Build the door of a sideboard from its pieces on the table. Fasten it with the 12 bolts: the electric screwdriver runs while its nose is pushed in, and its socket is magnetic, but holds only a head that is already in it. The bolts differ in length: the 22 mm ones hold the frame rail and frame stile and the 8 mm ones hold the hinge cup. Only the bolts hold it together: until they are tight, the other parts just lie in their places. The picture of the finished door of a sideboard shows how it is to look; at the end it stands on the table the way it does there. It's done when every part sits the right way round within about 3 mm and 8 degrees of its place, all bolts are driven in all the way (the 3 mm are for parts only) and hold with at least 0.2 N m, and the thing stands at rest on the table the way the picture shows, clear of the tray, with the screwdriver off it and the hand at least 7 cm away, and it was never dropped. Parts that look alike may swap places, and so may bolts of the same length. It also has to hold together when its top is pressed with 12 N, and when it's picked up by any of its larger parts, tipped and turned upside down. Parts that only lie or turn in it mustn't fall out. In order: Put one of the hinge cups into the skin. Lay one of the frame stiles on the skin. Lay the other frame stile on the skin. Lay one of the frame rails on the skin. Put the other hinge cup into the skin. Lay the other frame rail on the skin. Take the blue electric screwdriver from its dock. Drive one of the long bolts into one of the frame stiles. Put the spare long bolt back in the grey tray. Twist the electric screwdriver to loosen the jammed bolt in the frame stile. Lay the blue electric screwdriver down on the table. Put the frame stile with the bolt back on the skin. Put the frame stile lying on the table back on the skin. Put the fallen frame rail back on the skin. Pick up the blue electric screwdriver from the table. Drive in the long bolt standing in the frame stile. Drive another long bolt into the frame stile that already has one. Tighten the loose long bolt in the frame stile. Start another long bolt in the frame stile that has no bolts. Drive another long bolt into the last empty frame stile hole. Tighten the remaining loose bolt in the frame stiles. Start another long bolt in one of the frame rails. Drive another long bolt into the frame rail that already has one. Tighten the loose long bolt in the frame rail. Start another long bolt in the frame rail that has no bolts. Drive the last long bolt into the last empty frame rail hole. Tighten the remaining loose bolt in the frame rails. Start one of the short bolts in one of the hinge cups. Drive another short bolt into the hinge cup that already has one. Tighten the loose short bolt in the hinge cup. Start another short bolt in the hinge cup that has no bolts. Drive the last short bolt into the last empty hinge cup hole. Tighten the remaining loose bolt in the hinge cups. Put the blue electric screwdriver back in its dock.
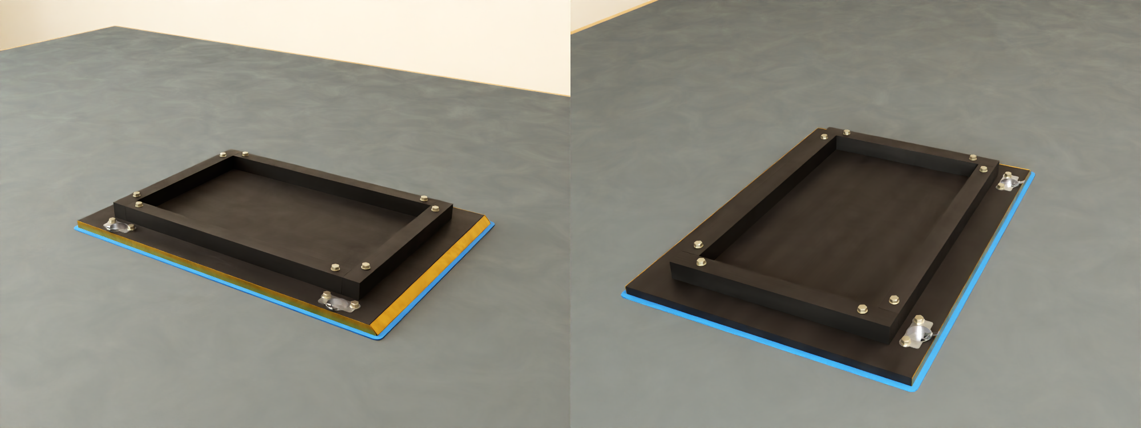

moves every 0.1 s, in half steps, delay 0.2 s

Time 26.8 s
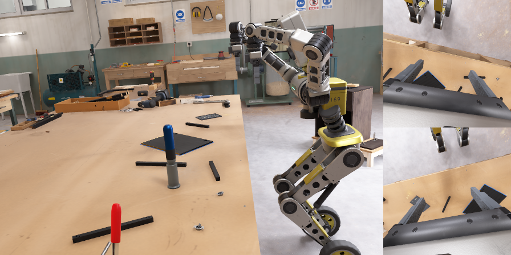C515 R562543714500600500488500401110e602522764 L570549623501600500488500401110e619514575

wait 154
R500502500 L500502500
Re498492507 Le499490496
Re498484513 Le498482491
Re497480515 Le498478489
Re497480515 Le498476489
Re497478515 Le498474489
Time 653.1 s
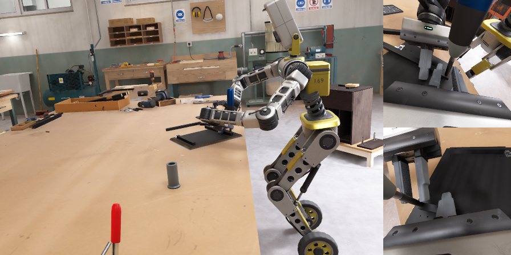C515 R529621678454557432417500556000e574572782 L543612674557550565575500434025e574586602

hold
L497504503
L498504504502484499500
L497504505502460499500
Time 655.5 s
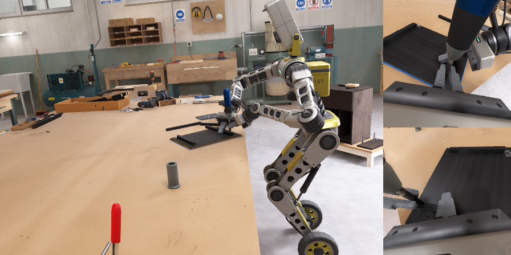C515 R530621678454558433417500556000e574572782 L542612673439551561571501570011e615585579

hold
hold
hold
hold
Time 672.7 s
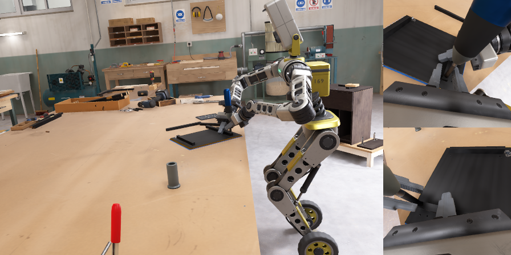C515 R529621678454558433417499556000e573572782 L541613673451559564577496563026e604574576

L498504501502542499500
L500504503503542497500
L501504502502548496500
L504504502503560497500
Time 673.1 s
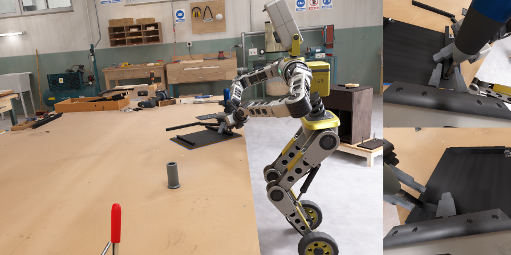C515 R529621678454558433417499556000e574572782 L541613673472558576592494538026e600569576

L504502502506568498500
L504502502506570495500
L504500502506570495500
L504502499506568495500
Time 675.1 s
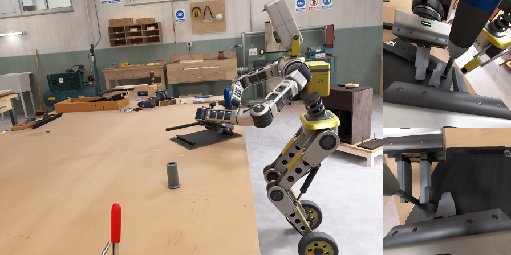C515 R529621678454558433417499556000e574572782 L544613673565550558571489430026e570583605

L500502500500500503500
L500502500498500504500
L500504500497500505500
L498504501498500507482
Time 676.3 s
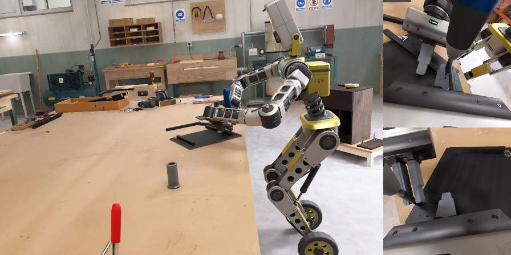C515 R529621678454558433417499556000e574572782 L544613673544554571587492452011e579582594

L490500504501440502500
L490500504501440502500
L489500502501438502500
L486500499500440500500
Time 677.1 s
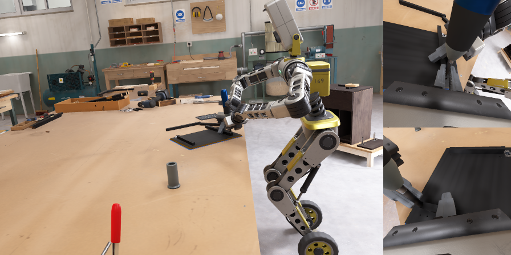C515 R529621678454558433417499556000e574572782 L543613673476555580593491534010e601568575

L489500499500468503500
L489500499500466503500e521538506
L487500498501464502500
L487500498501474502500
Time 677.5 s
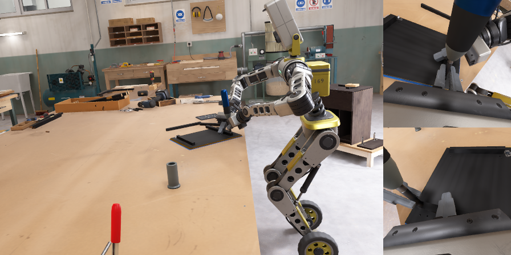C515 R529621678454558433417499556000e574572782 L542612673461555574585491552010e603566574

L487500498
hold
L489500499500498503500
hold
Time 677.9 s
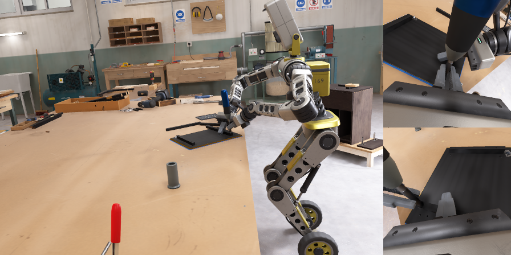C515 R529621678454558433417499556000e574571782 L542612673446555564572491568010e607573575

hold
hold
hold
hold
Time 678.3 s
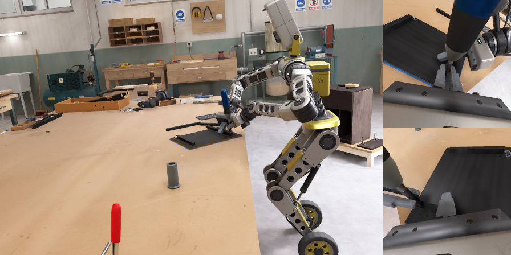C515 R529621678454558433417499556000e574571782 L542612673446555564572490568010e607573575

hold
hold
L487502498500500503516
hold
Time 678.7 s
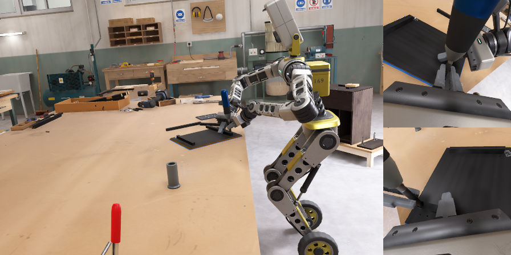C515 R529621678454558433417499556000e574571782 L542612673446555564572491569011e607574576

hold
L496504498
L499504498500502500500
L498504501502514499500
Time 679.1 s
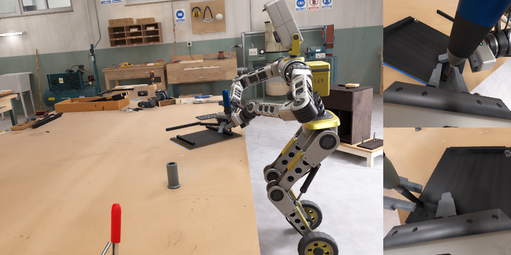C515 R529621678454558433417500556000e574571782 L541612673445554564572491569027e606574576

L498504501502524499500
L498504501502528499500
L499504498502528499500
L499504498502528499500
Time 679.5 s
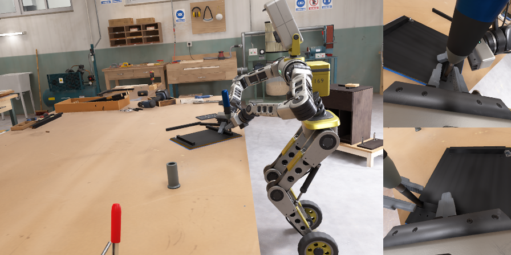C515 R529621678454558433417500556000e574572782 L541612673450554568577491564027e605570575

L499504498503528500500e484486500
L498504501503530500500
L498502501503532500500
L503500503503532500500
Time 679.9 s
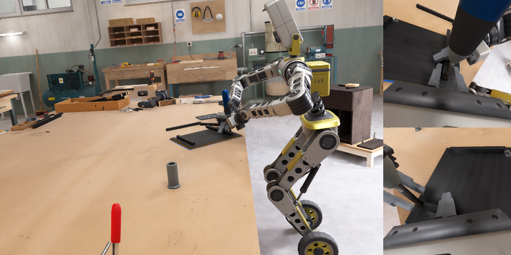C515 R529621678454558433417500556000e574572782 L542613673467553578589490544027e601565574

L503502503504540499500
L503504503504556499500
L503502503506568500500
L501500502508570501500
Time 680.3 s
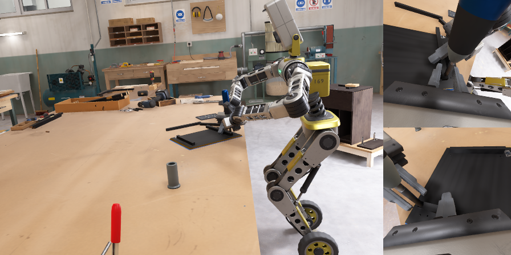C515 R529621678454558433417499556000e573572782 L542613673488551585597489521027e598569577

L503502500508568501500
L504502499507566499500
L505502496506566500500
L505504496506568500500
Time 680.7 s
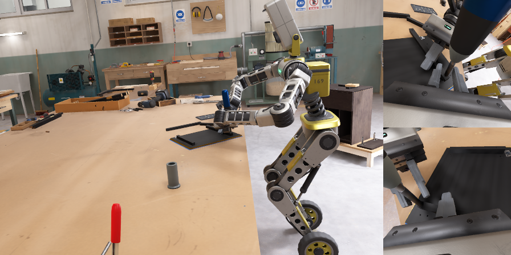C515 R529621678454558433417500556000e573572782 L542612674525546585597490477027e586580588

L503504497503554500500
L499502498500526500500
hold
L499504498500500500500
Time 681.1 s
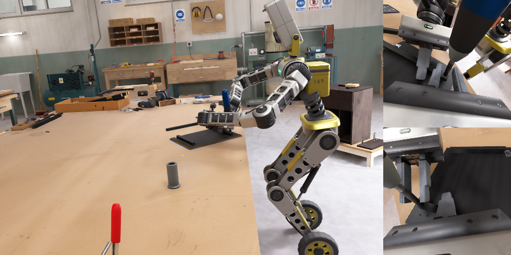C515 R529621678454558433417500556000e573572782 L544612673564542564573493432027e571584603

hold
hold
hold
hold
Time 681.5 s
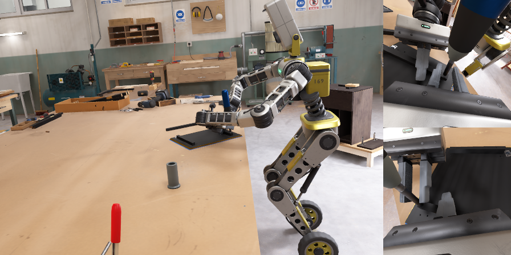C515 R529621678454558433417500556000e573572782 L544613673566543562571493430027e570584604

hold
hold
hold
L497502500500500500492
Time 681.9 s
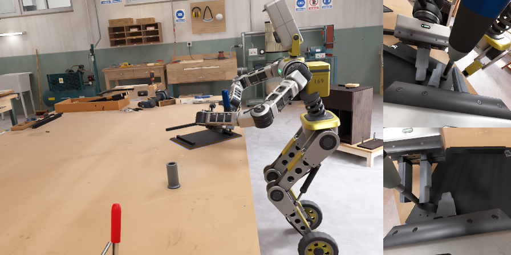C515 R529621678454558433417500556000e573572782 L544613673565543562571493430027e571584604

hold
L499502498503500500500
L499502498504500502500
L499502498505500503482
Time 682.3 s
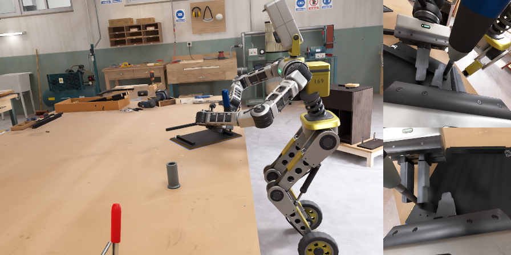C515 R529621678454558433417500556000e573572782 L544613673565543562571493430019e571584604

hold
hold
hold
Le506520510
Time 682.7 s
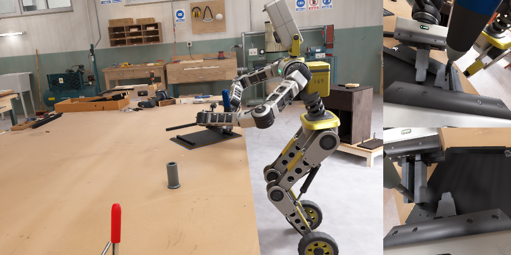C515 R529621678454558433417500556000e573572782 L544613673564542564571497430011e571584603

Le511534519
Le513536521
Le510534523
Le508534528
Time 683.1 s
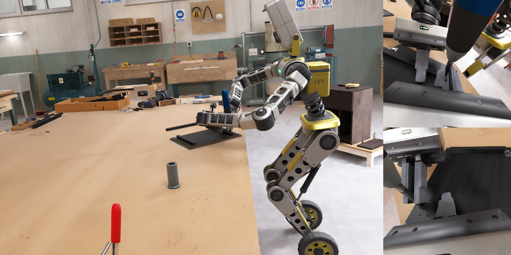C515 R529621678454558433417500556000e573572782 L544612673565542564571497430011e573588605

Le509532529
L495502497498496501500e513528521
L495502497498474501500e530512477
L493502498500452500500e554500434
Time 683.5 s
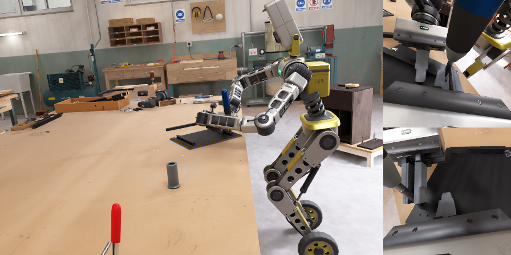C515 R529621678454558433417500556000e573572782 L544612673565542564571497430011e575595611

L493500498500440500500
L492500497499440498500
L492500497500442500500
L492500497500442500500
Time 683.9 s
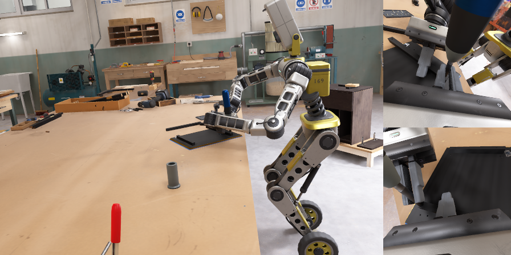C515 R529621678454558433417500556000e574572782 L544612674544542579588497453010e585597602

L492500497499440498500
L490500495498438501500
L490500495498438501500
L489500494500440500500e570482468
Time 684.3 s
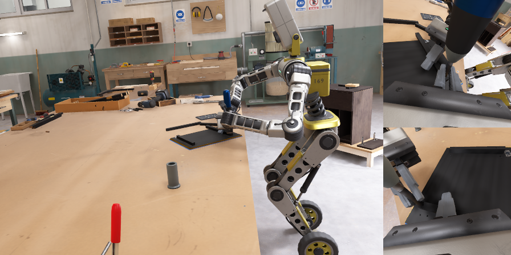C515 R529621678454558433417500556000e574572782 L543612674508542590600496494010e602597591

L490500495500442500500e566494485
L492500494498442501500e564508500
L492498494500442500500e572538531
L492498494501446502500
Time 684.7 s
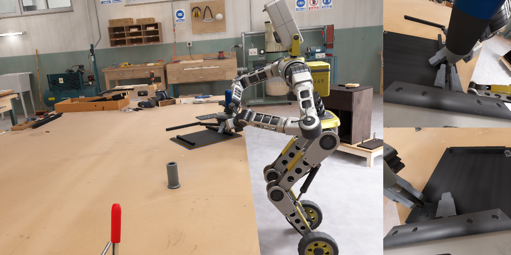C515 R529621678454558433417500556000e573572782 L542612674469542585593496536010e618594585

L492496494501462502500
hold
L495498494
hold
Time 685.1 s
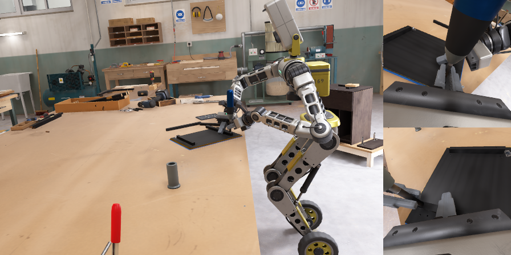C515 R529621678454558433417500556000e574572782 L542612674440543568574496567010e631604595

hold
hold
hold
hold
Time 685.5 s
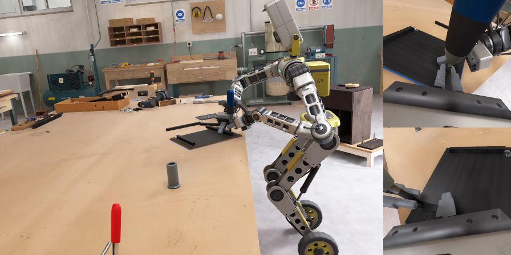C515 R529621678454558433417500556000e573572782 L542612674440542568573496568010e632604595

hold
hold
hold
L495502494497500500516
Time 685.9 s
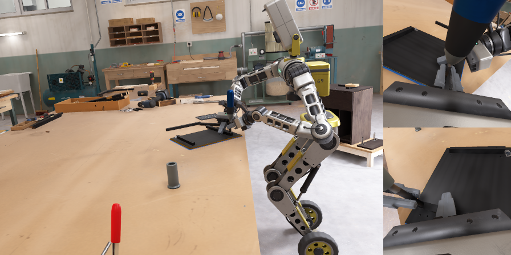C515 R529621678454558433417500556000e573572782 L542612674439542568573495568011e632604595

hold
hold
hold
hold
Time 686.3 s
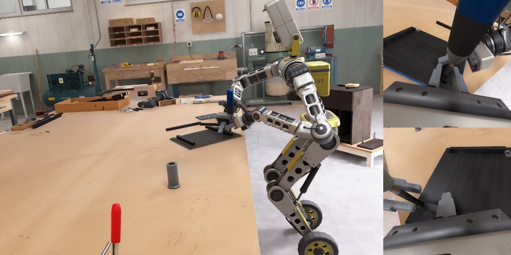C515 R529621678454558433417500556000e573572782 L541612673439543567573497569027e632604595

L500502503501516502500
L501504504500540503500
L500508500495554504500e432442443
L499508498497560505500e438476480
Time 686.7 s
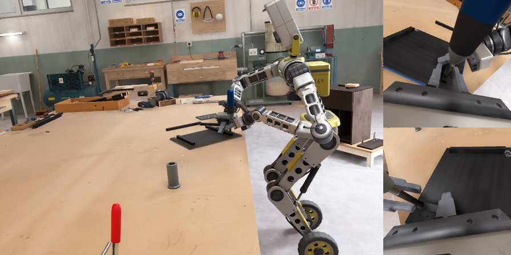C515 R529621678454558433417499556000e573572782 L541612673440542568574497568027e630602593

R502544509 L503504503500568506500
L503502503498572507500
L503502503498570507500
L503502500498570507500
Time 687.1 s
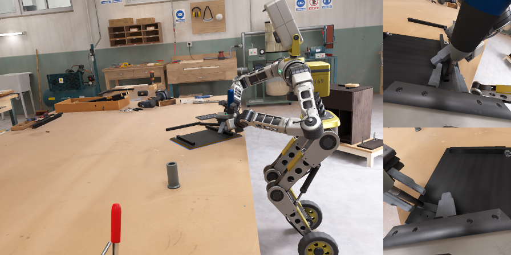C515 R529621678454558433417499556000e574572782 L542613673475542587596501527027e616595586

L503502497497570505500
L503502497497568505500
L504504499497568505500
L504504499497568505500
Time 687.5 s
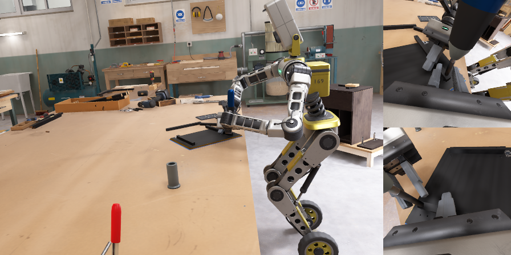C515 R529621678454558433417499556000e574572782 L543613673519543588597507476027e597597593

L503502497495560504500
L500502497497536503500e455482531
hold
hold
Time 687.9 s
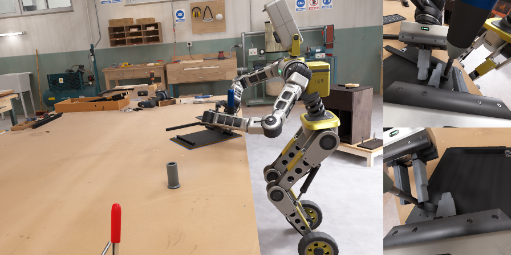C515 R529621678454558433417500556000e574572782 L544613673555546569575509434027e579595605

L497502500
hold
hold
hold
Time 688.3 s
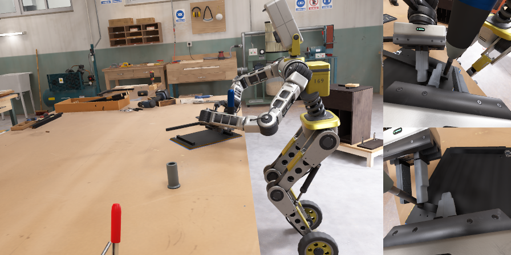C515 R529621678454558433417500556000e574572782 L544613673559547566571510430027e577593606

hold
hold
hold
hold
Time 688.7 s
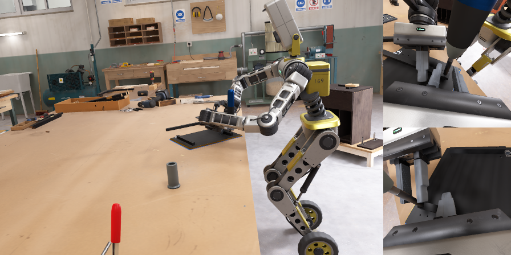C515 R529621678454558433417500556000e574572782 L544613673558547566571510430027e577593606

L497502500499500498492
L498502501497500500500
Le498490491
L498502501498500501500
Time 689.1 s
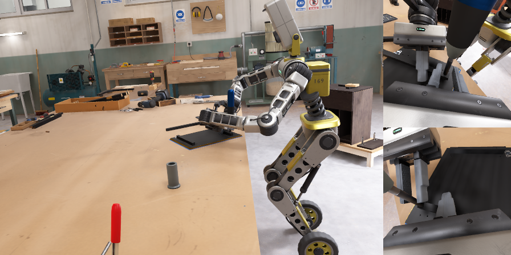C515 R529621678454558432417500556000e574572782 L544613673558547566571509430027e577593606

L497502500496500501482e496488490
hold
L497502497
hold
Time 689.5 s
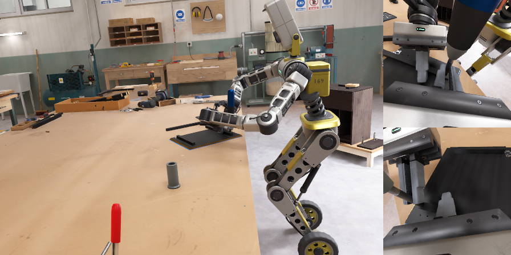C515 R529621678454558432417500556000e574572782 L544613673558549565571508430011e576591605

L497502497500494500500
L495500497499472498500
L493500498499450498500
L493498498499440498500
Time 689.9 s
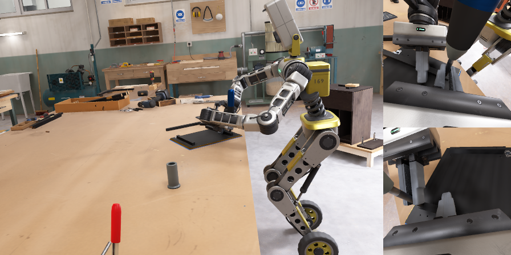C515 R529621678454557432417500556000e574572782 L544613673557549566572509431010e577591604

L493498498499440498500
L493498498500442500500
L493498498499442498500
L492498497499442498500
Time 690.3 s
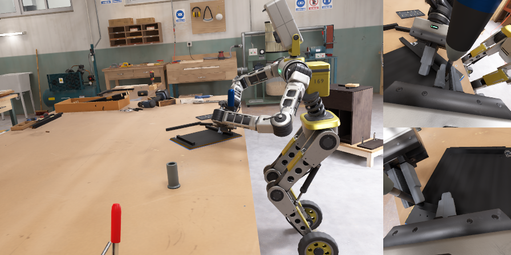C515 R529621678454558433417500556000e574572782 L544613674527549583593508465010e591591592

L490498495499440498500
L490498495499440498500
L492498494499442498500
L493496495500446500500
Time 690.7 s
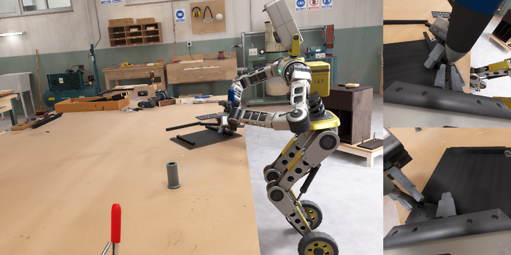C515 R529621678454558433417499556000e574572782 L543613674489550586599508507010e604585581

L496496498501456502500e533508498
L496496501503460500500e556574528
L494496500503454500500e578616562
L493494498503452500500
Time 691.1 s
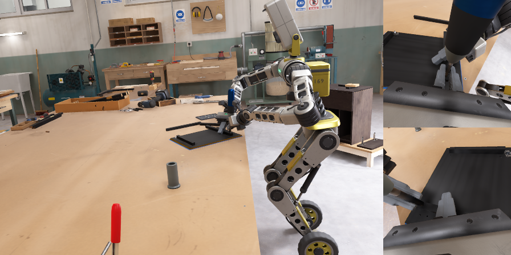C515 R529621678454558433417500556000e574572782 L542613674458550576589508544010e611580577

L493494495503468500500
hold
hold
hold
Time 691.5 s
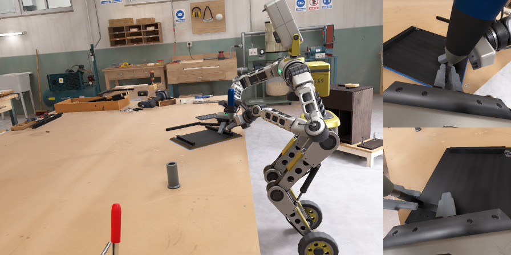C515 R529621678454558433417500556000e574572782 L542613674437550560572508569010e625600590

L497496497498498501500
hold
hold
hold
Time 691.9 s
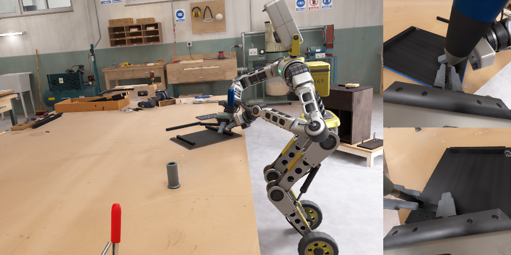C515 R529621678454558433417500556000e574572782 L542612674438550561573507568011e624599589

hold
L497498497
hold
hold
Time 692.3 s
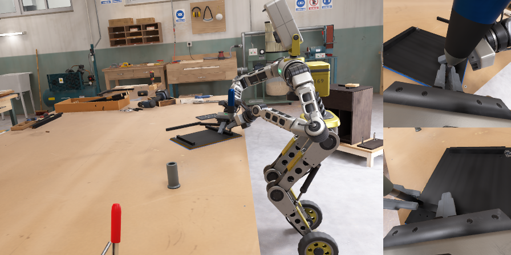C515 R529621678454558433417500556000e574572782 L542612674438550560572507569010e625600590

L497498497500498500516
hold
L499500496
hold
